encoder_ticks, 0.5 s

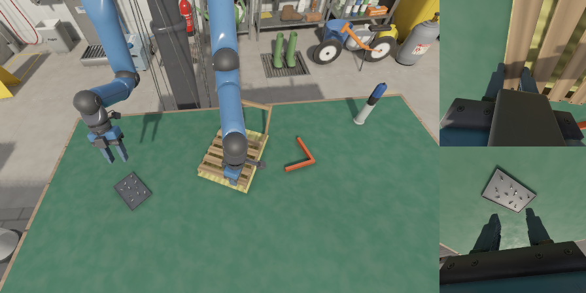R joints 14 4 118 5 -101 0, 498 -300 157, 34 0 -94, 20 98 8, 44. L joints -11 42 42 0 -84 -117, 652 105 58, -1 0 -100, -79 62 0, 29. Torso joints 690. Base. Camera 1011 0 802, -57 9 -81, 25 97 -6
2206,2088,3385,2101,894,2053,44,1924,2529,2522,2053,1092,715,29,690,0,0,2048

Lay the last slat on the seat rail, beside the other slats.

2205,2090,3382,2101,894,2054,44,1922,2533,2501,2046,1113,706,0,690,0,0,2048
